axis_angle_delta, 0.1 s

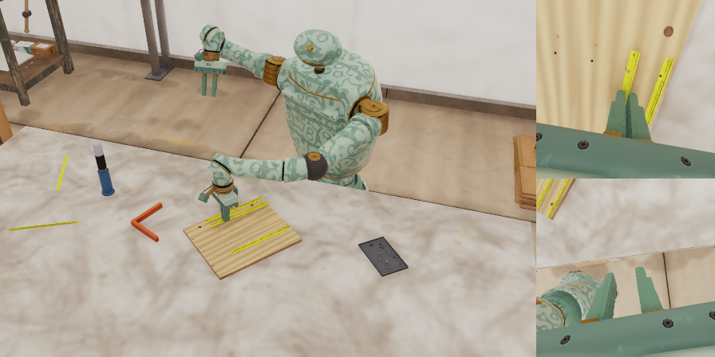R 415 -306 275, 34 25 -91, 57 -82 -1, 26. L 650 69 40, 0 1 -100, -17 -98 -1, 3. Base. Camera 1439 1148 1240, -53 -58 -61, -74 67 0

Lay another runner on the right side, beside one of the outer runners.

left position: 0.0 0.0 -0.2; gripper: 0.3
base: 0.0 0.0 0.0
